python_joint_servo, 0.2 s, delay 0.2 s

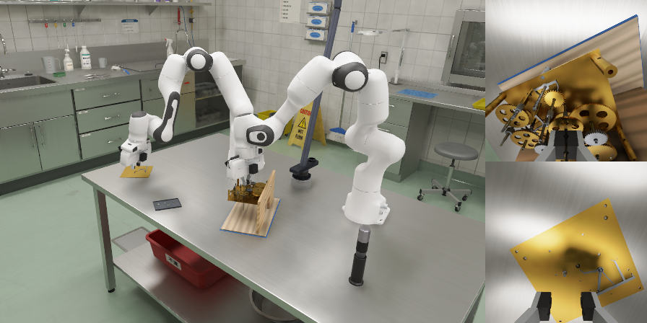R joints -42 28 5 131 -32 15 64, 505 -669 48, 4 -16 -99, -95 -31 1, 31. L joints 12 15 37 133 -24 42 -199, 390 -17 143, 4 14 -99, -100 -4 -5, 2. Camera 1508 967 858, -68 -62 -39, -68 73 3
right.servo_j([-0.726, 0.490, 0.079, 2.282, -0.551, 0.268, 1.120])
right.gripper.move(0.031)
left.servo_j([0.216, 0.259, 0.651, 2.325, -0.418, 0.729, -3.479])
left.gripper.move(0.002)

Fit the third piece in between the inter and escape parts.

right.servo_j([-0.727, 0.490, 0.080, 2.282, -0.550, 0.268, 1.120])
left.servo_j([0.217, 0.271, 0.647, 2.321, -0.424, 0.727, -3.479])
left.gripper.move(0.000)
